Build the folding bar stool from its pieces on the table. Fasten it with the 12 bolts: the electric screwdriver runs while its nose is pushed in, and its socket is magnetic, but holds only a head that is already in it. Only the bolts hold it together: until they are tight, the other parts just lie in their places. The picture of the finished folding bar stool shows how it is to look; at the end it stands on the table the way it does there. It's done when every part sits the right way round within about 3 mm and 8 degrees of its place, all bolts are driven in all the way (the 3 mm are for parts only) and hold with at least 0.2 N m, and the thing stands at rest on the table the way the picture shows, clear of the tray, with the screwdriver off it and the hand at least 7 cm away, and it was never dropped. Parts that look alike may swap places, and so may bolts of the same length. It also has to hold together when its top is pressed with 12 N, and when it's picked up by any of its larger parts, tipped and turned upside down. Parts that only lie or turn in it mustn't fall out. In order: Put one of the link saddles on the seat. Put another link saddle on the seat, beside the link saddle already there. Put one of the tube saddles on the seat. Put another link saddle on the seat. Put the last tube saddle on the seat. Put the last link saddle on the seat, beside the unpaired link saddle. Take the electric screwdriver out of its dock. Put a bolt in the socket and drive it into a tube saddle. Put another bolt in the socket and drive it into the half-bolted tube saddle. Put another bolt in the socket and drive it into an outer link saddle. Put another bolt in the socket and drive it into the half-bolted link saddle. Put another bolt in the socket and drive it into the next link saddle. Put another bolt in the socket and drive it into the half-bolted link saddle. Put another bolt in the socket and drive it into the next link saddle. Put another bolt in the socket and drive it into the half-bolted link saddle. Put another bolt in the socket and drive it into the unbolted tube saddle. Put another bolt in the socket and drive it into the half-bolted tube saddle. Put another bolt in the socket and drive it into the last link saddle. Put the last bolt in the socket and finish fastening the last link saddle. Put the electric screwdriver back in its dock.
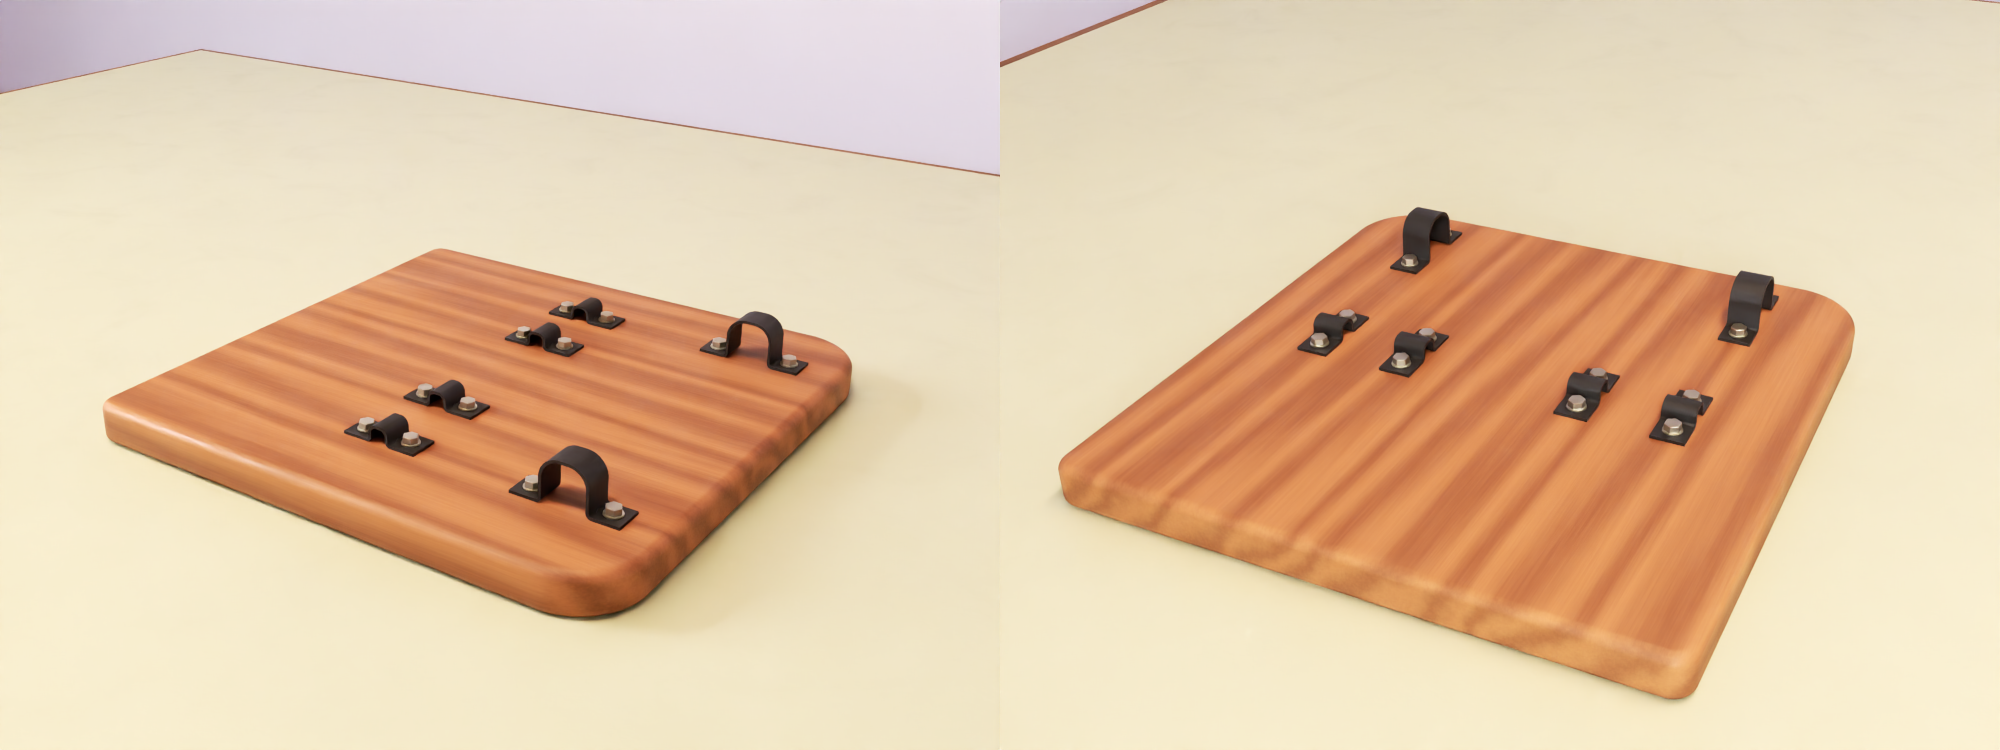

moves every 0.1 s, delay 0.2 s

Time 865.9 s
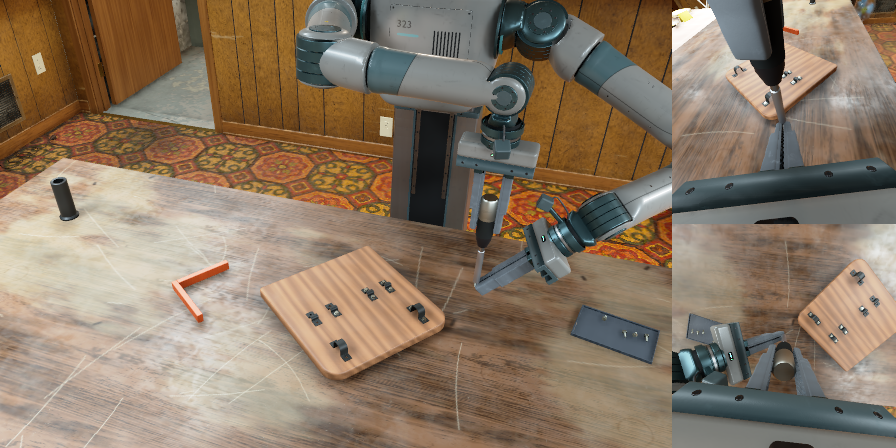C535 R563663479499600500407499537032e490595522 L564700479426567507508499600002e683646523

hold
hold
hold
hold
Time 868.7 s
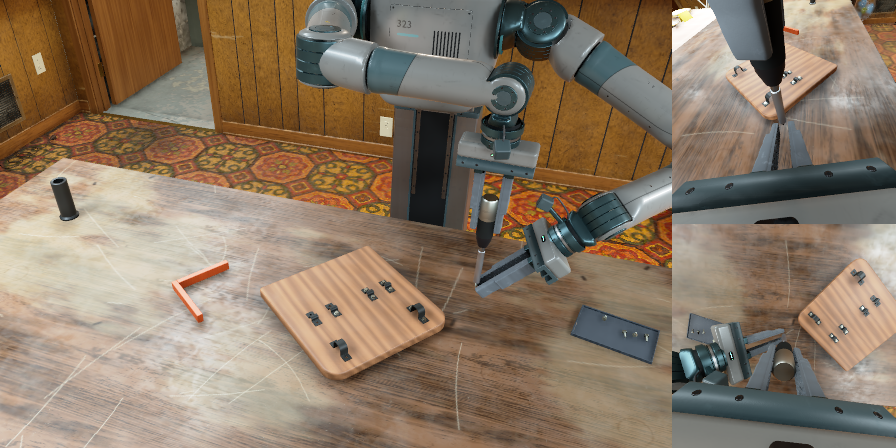C535 R563663479500600501407499537032e490595522 L564700479426567507508499600017e683646522

R499497502 L500499501
R497490502
R492481502
R475479502
R456484503
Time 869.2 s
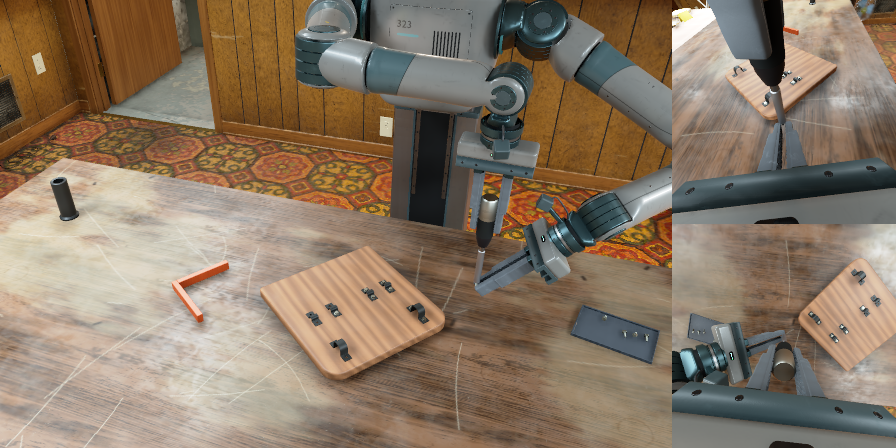C535 R563663479500600501407500537032e489595522 L564700479426567507508499600007e683646523

R438493503 L505499501
R428502502 L513499501
R425506502 L525500500500501498500
R426508502 L537500499500504497500
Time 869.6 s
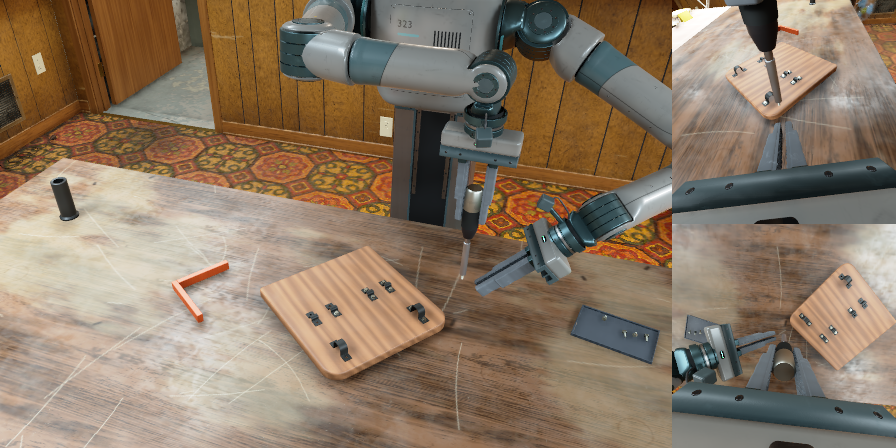C535 R553658479500600500407500537032e480592523 L564700479426567507508499600007e684646523

R427507502 L546501494498510492500
R426506502 L552501491497518487500
R424507502 L554501487496525482500e491486481
R423507502 L555501486494530478500
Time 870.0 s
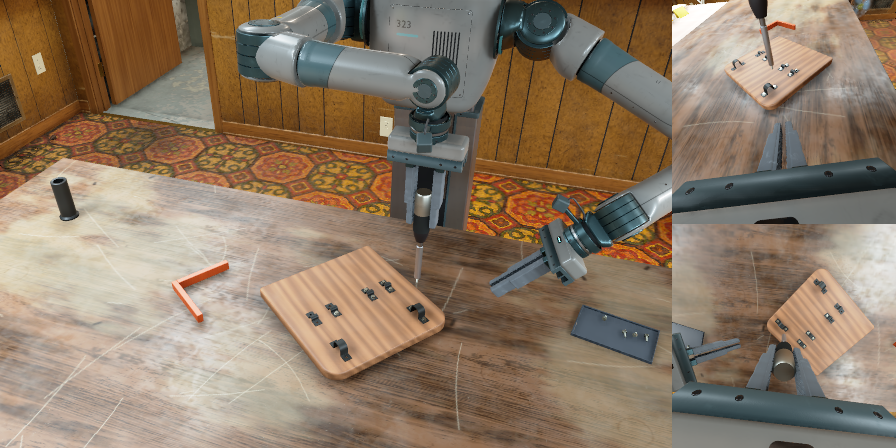C535 R531660479500600500407500537032e460594528 L574701478429569509511499599007e688642525

R426508503 L554501485492533476500
R431509503 L555501485489535475500
R443512504 L555501485487535476500
R455516503 L555501485485536477500
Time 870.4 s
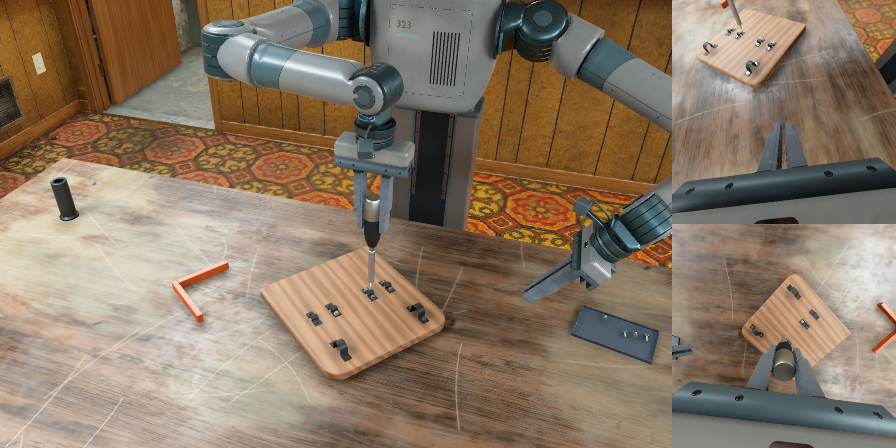C535 R508663480500600500407500537032e443596535 L590701474447582521538500593007e685638520

R470516503 L554500485483536479500
R481514502e491507506 L554500484481536480500
R490509502 L552501483479535482500e508486504
L551501483478535484500
